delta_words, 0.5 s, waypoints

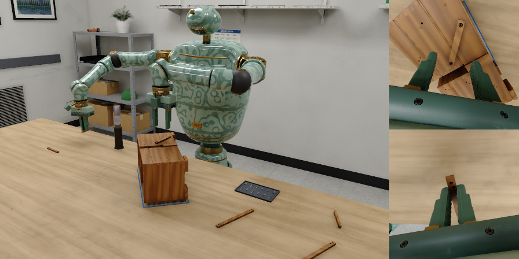R -561 554 1641, 6 100 -2, -94 7 34, 11. L -122 393 1235, 0 100 1, 84 0 -54, 50. Base. Camera 626, 1 32 95, 100 -2 0

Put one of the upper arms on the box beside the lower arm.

R right 52 up 83 near 40 tipnear 1 cw 31 tipright 17 close 11 L right 1 up 30 away 2 tipaway 4 ccw 2 tipleft 6 close 2
